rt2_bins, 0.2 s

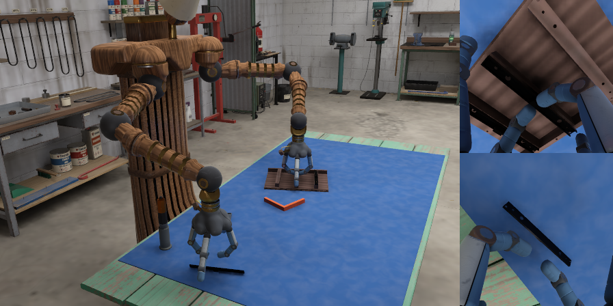R 656 -666 65, 0 0 -100, 96 30 0, 27, tips 0 -23 162, 146 0 157, 0 23 163, -146 0 157. L 615 186 39, -1 0 -100, -94 -34 1, 10, tips 0 14 163, 122 0 174, 0 -15 163, -122 0 174. Base. Camera 1346 -1688 866, -48 81 -33, 86 50 -3

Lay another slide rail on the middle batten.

0 128 128 128 128 128 128 219 128 128 128 128 128 128 128 128 128 128 128 128 129 128 124 128 128 128 255 128 128 128 128 128 128 128 128 128 128 128 128 128 128 128
